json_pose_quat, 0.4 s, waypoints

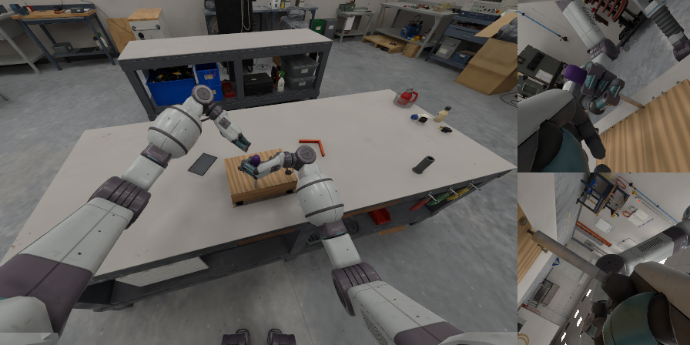R 651 75 224, 45 89 6, -89 44 11, 0, tips 48 77 128, 30 51 81, 8 50 80. L 750 68 194, 16 -43 -89, 77 62 -16, 1, tips 24 -43 133, 27 -74 135, 9 -54 93. Base. Head 0 50. Camera 173 0 713, 64 0 -77, 0 -100 0
{"right": {"position": [0.651, 0.075, 0.224], "rotation": [0.597, -0.328, 0.604, 0.414], "gripper": 0.000, "thumb": [0.048, 0.077, 0.128], "index": [0.030, 0.051, 0.081], "middle": [0.008, 0.050, 0.080]}, "left": {"position": [0.750, 0.068, 0.194], "rotation": [0.165, 0.403, 0.885, -0.165], "gripper": 0.001, "thumb": [0.024, -0.043, 0.133], "index": [0.027, -0.074, 0.135], "middle": [0.009, -0.054, 0.093]}, "base": [0.000, 0.000, 0.000], "head": [-0.001, 0.874]}

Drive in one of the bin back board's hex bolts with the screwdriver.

{"right": {"position": [0.652, 0.075, 0.219], "rotation": [0.600, -0.325, 0.601, 0.416], "thumb": [0.047, 0.080, 0.126], "index": [0.031, 0.059, 0.073], "middle": [0.008, 0.053, 0.076]}, "left": {"position": [0.751, 0.068, 0.194], "index": [0.027, -0.073, 0.135]}}
